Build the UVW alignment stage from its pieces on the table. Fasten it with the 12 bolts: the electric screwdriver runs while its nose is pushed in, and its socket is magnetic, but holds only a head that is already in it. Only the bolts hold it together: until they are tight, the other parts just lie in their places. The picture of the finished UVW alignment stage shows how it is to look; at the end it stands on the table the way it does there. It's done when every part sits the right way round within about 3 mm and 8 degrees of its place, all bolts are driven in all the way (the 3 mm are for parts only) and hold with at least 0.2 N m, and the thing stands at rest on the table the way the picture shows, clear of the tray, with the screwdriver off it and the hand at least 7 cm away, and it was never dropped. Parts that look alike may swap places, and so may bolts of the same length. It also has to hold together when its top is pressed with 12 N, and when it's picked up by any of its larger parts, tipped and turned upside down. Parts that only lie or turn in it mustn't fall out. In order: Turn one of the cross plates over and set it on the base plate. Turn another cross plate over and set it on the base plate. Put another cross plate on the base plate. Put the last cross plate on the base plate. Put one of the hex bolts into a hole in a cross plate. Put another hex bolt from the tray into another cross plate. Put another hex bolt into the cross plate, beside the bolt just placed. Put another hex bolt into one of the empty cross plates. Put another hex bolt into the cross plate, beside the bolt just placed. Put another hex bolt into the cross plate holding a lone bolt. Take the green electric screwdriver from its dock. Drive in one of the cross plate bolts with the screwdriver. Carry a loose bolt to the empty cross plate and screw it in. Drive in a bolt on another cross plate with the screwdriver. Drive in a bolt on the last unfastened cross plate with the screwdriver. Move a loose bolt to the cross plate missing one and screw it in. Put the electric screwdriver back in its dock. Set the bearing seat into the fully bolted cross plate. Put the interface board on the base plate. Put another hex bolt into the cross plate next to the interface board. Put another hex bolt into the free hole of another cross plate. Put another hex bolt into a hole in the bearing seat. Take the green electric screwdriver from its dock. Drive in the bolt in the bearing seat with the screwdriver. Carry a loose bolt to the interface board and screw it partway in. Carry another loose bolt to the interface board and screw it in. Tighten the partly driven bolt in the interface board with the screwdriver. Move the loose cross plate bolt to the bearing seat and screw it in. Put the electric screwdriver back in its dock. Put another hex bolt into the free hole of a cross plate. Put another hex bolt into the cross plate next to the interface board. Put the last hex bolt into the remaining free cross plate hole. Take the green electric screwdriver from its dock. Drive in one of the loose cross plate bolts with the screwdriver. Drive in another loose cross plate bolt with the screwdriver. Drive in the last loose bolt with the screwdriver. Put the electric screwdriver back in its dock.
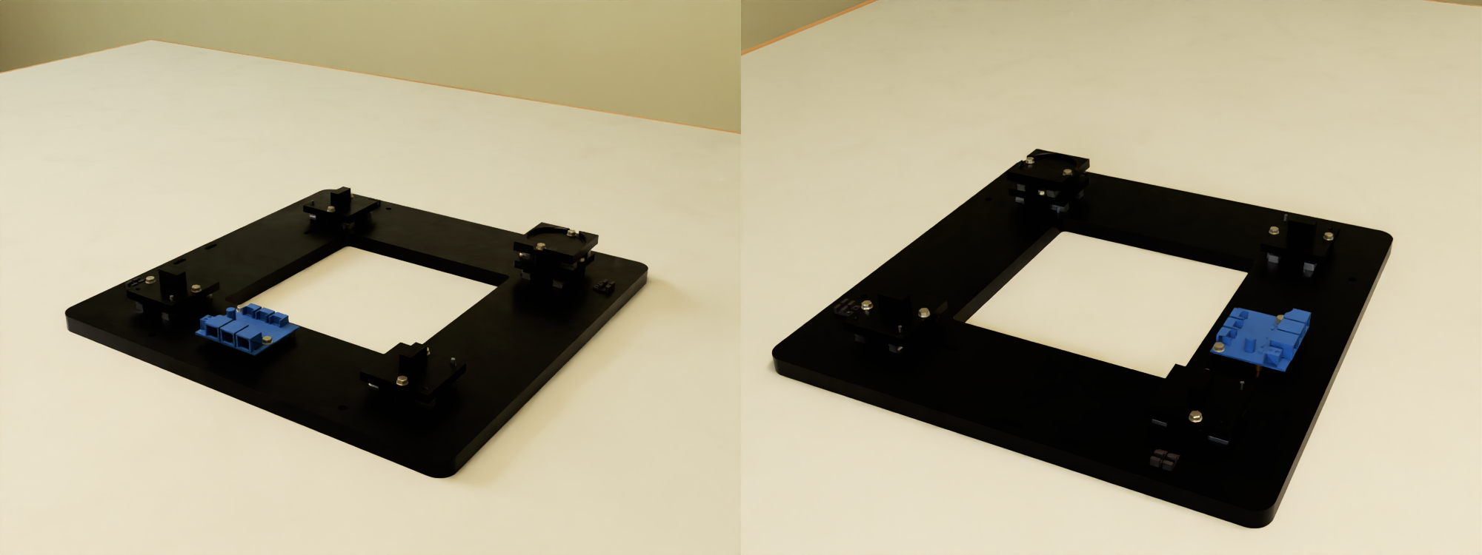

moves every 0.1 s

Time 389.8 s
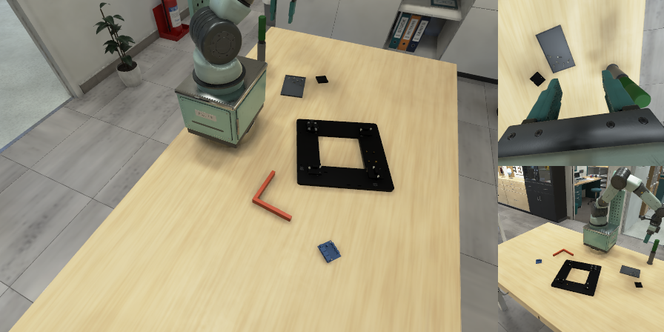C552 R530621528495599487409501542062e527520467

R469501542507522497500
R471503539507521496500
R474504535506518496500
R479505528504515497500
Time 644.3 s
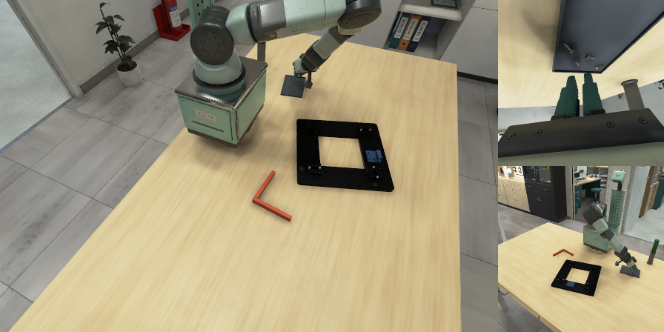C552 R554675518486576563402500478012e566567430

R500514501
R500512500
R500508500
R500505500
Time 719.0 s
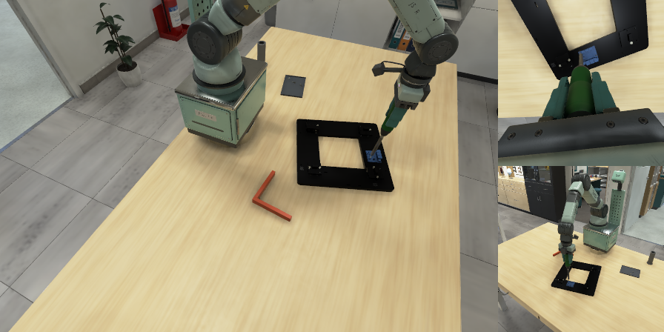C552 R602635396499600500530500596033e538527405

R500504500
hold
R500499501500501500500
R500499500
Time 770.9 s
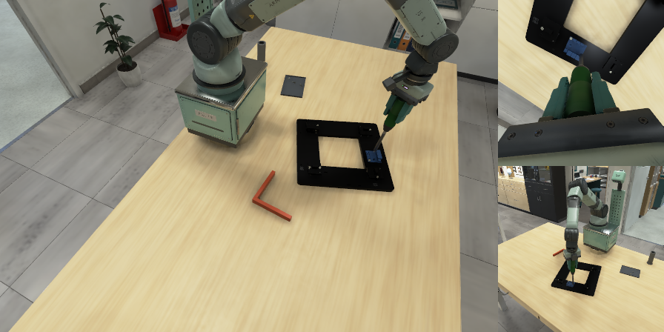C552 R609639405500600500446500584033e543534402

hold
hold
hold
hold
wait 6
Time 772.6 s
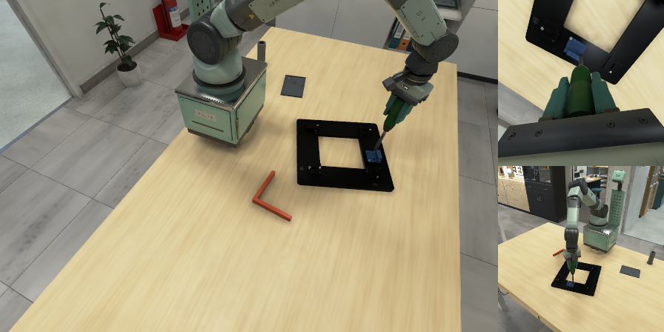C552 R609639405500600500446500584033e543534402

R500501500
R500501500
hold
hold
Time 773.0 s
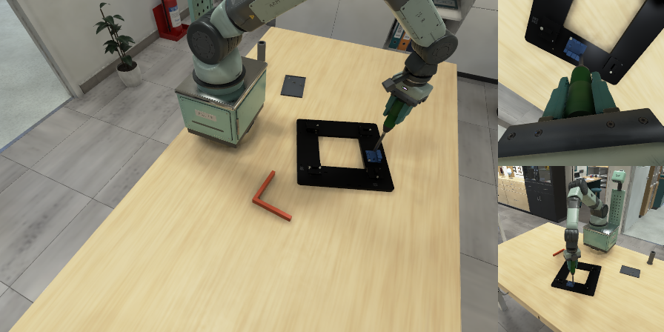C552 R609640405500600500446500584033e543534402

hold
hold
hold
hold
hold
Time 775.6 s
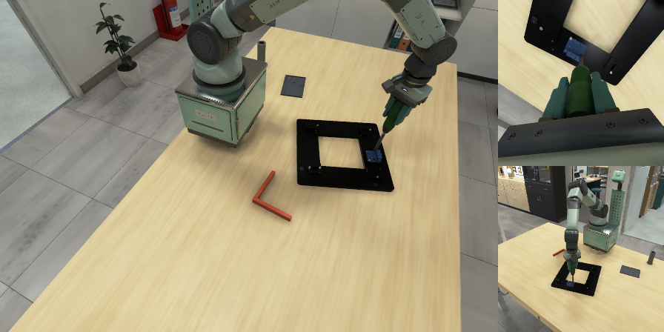C552 R609641405499600500446500584033e543535402

hold
hold
hold
R499504500
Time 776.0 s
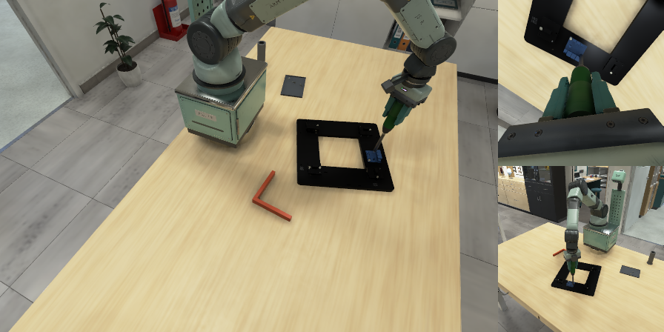C552 R609641405500600500446500584033e543534402

R498504500
R498504500
hold
R499505500
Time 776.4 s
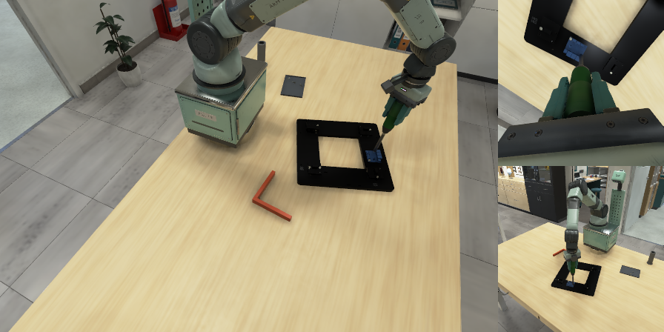C552 R609641405500600500446500584033e543534402

hold
R499505500
hold
hold
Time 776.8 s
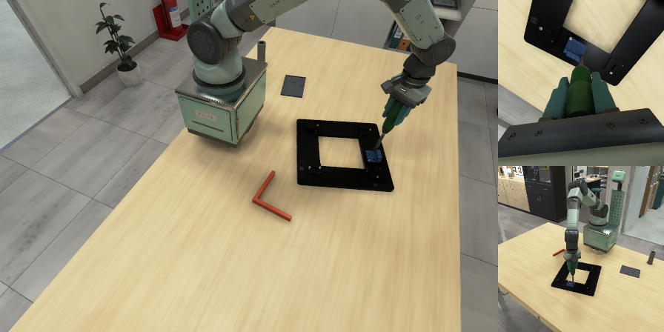C552 R609641405500600500446500584033e543534402

hold
hold
hold
R499505500
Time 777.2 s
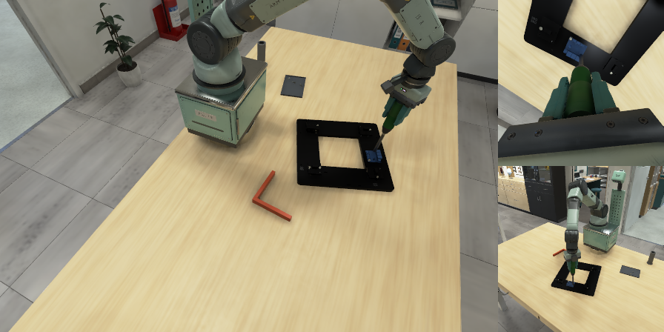C552 R609641405500600500446500584033e543535402

hold
hold
hold
hold
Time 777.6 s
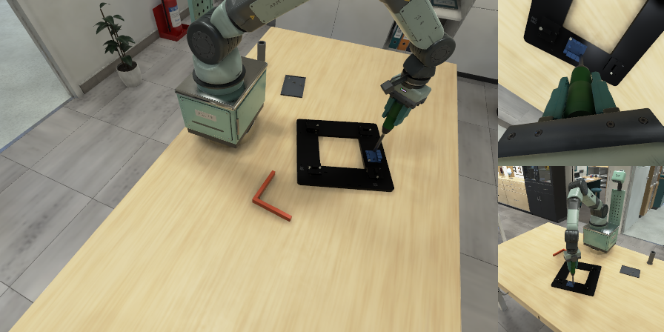C552 R609642405500600500446500584033e544535402

hold
R499505500
hold
hold
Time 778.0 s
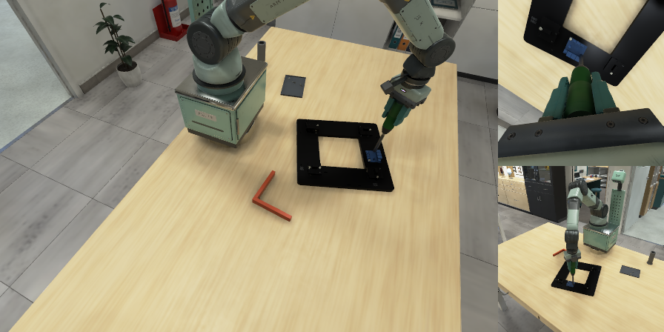C552 R609642405500600500446500584033e544535402

hold
hold
hold
hold
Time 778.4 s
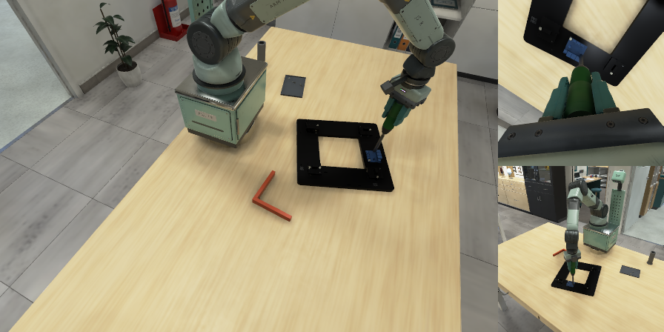C552 R609642405500600500446500584033e544535402

hold
hold
R499504500
hold
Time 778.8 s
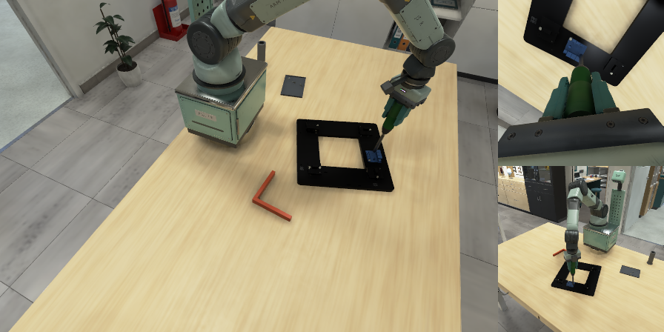C552 R609642405500600500446500584033e544535402

hold
hold
hold
hold
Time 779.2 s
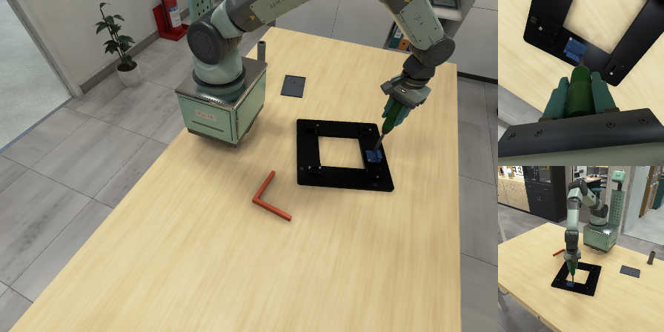C552 R609642405500600500446500584033e544535402

hold
hold
hold
hold
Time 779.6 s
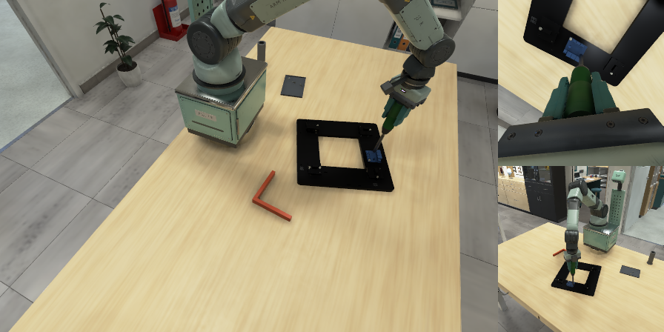C552 R609642405500600500446500584033e544535402

hold
hold
hold
hold
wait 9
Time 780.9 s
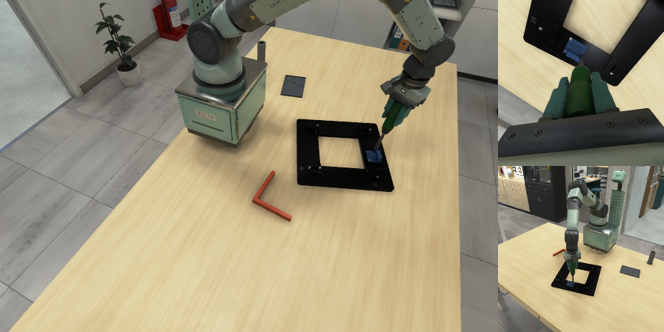C552 R609642405500600500446500584033e544535402

hold
hold
hold
hold
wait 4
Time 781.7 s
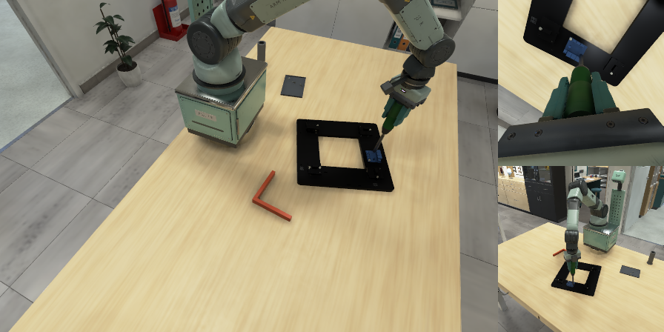C552 R609642405500600500446500584033e544535402

hold
hold
hold
hold
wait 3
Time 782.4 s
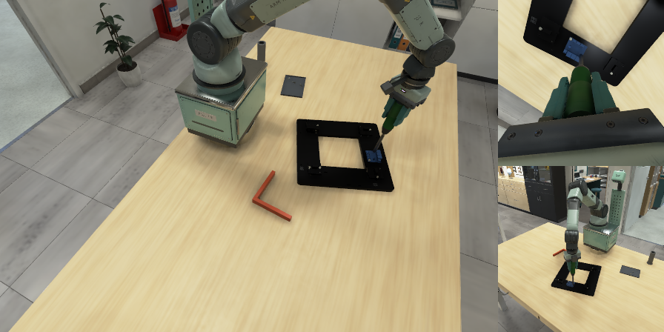C552 R609642405500600500446500584033e544535402

hold
hold
hold
hold
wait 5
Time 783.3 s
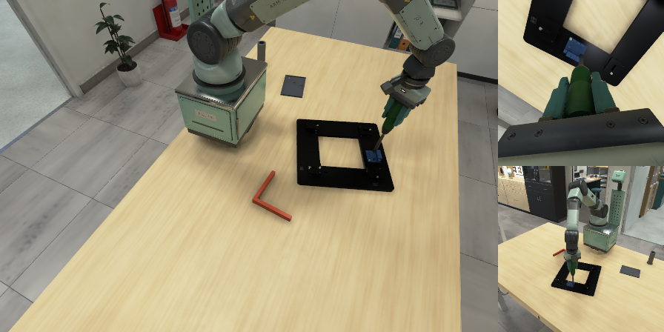C552 R609642405500600500446500584033e544535402

hold
hold
hold
hold
hold
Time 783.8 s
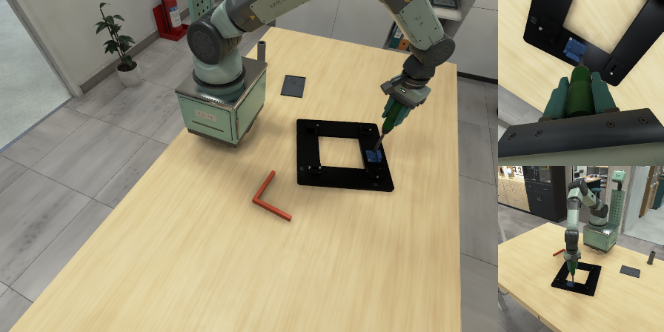C552 R609642405500600500446500584033e544535402

hold
hold
hold
hold
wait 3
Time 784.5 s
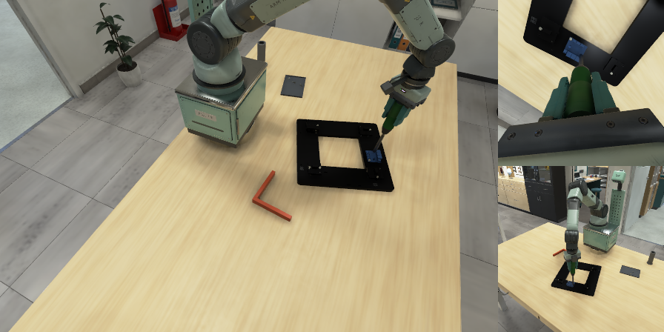C552 R609642405500600500446500584033e544535402

hold
hold
hold
hold
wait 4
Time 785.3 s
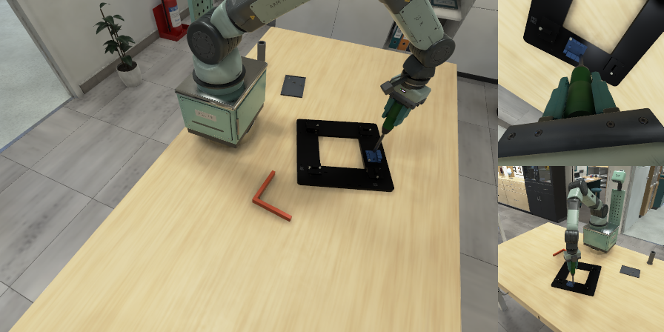C552 R609642405500600500446500584033e544535402

hold
hold
hold
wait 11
R499499500
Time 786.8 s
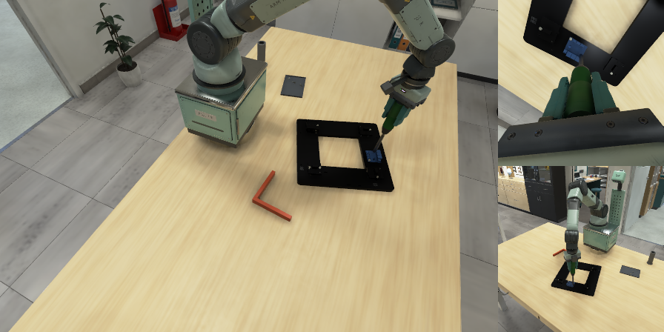C552 R609642405500600500446500584033e544535402

R499494500
R496488494
R492481486
R487483480e484489487
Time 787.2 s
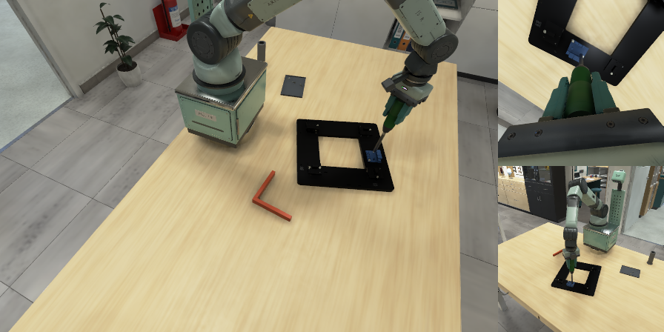C552 R607637403499600500446500584033e541532401

R486492478
R489500483
R494504492
R498504498
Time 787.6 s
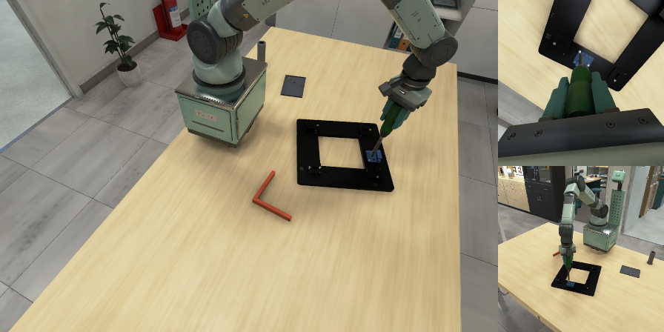C552 R603637396499600500446500584033e537530397

hold
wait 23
R500499499
R499502499
R497505498
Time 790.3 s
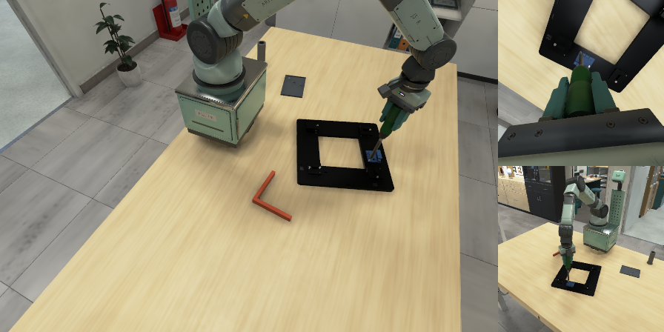C552 R602638396499600500446500584033e537531396

R497505498500502500500
R499503499500505500500
R500502500
R500502500
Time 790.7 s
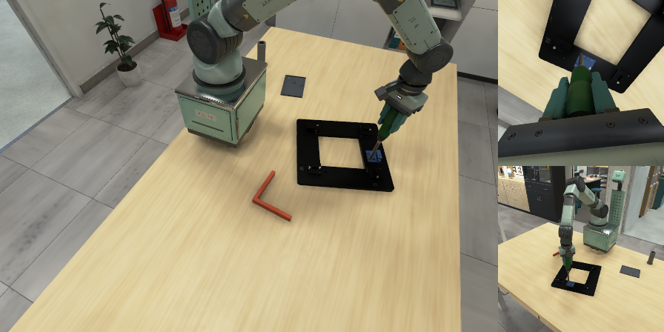C552 R602640395499600500449500586033e537531396

R500501500
R500500500500499500500
R501501500500497500500
R501501500500496500500
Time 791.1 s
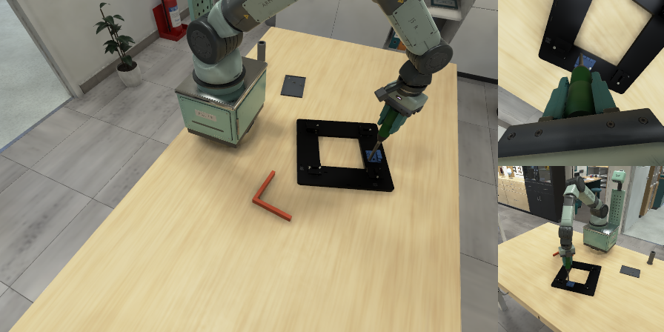C552 R602640395499600500448500585033e538531396

R501501500500495500500
R500501501500495499500
R499501500500495499500
R499500500500495500500
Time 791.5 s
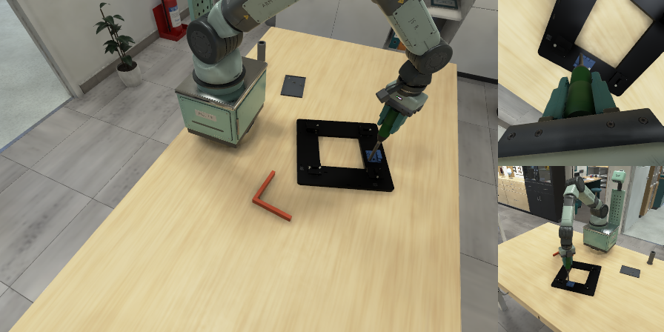C552 R602640395500600499442500581033e537531396

R500501499501488500500
R500501500500478500500
R501501500500464500500
R501499500500451500500
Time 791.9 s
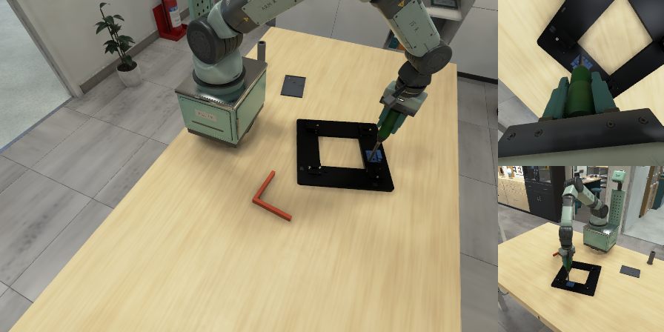C552 R602641395500600499419500559033e537533393

R501500499500451500500
R501499500500459500500
R501499500500474500500
R501499500500490499500
